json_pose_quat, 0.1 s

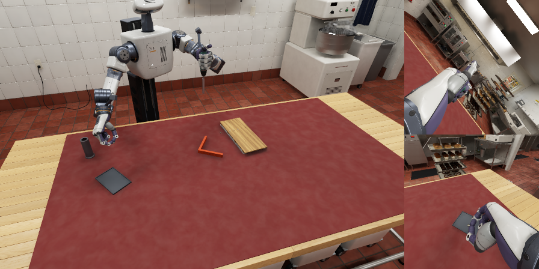R 519 -569 157, 51 19 -84, 25 -97 -7, 0, tips 18 41 106, 19 54 107, 7 45 63, -11 43 56, -22 41 51. L 649 -173 471, 24 -97 5, -97 -24 -7, 0, tips 66 -95 79, 22 -45 77, 5 -42 76, -11 -39 75, -29 -45 76. Base. Camera 1396 -901 833, -56 57 -59, 72 70 0
{"right": {"position": [0.519, -0.569, 0.157], "rotation": [0.069, -0.953, -0.111, -0.274], "gripper": 0.000, "thumb": [0.018, 0.041, 0.106], "index": [0.019, 0.054, 0.107], "middle": [0.007, 0.045, 0.063], "ring": [-0.011, 0.043, 0.056], "little": [-0.022, 0.041, 0.051]}, "left": {"position": [0.649, -0.173, 0.471], "rotation": [0.428, 0.528, -0.441, 0.586], "gripper": 0.000, "thumb": [0.066, -0.095, 0.079], "index": [0.022, -0.045, 0.077], "middle": [0.005, -0.042, 0.076], "ring": [-0.011, -0.039, 0.075], "little": [-0.029, -0.045, 0.076]}, "base": [0.000, 0.000, 0.000]}

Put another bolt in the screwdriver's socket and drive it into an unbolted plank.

{"right": {"position": [0.522, -0.559, 0.182], "rotation": [0.087, -0.937, -0.152, -0.302], "thumb": [0.019, 0.045, 0.104], "index": [0.020, 0.050, 0.104], "ring": [-0.011, 0.044, 0.055], "little": [-0.021, 0.041, 0.051]}, "left": {"position": [0.642, -0.187, 0.484], "rotation": [0.431, 0.527, -0.448, 0.580], "thumb": [0.064, -0.096, 0.080], "index": [0.022, -0.045, 0.073], "middle": [0.005, -0.043, 0.071], "ring": [-0.011, -0.040, 0.071], "little": [-0.029, -0.045, 0.075]}}
